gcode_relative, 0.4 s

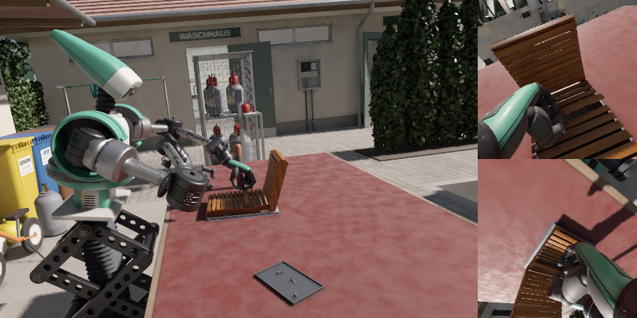R 402 12 139, 95 -11 -28, -24 29 -93, 13, tips 18 27 107, 17 67 108, 6 43 74, -10 40 66, -21 39 59. L 517 91 61, -4 -34 -94, -100 8 1, 2, tips 18 -33 107, 18 -56 108, 6 -44 66, -10 -42 59, -21 -41 53. Base. Camera 359 -1144 481, 12 97 -22, 99 -14 -9

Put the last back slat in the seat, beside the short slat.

T1 G91 G1 X0.0 Y0.0 Z0.0 A0.0 B0.0 C0.0 S13.2
T2 G91 G1 X-0.6 Y0.0 Z-11.1 A-3.4 B1.2 C-0.7 S0.0
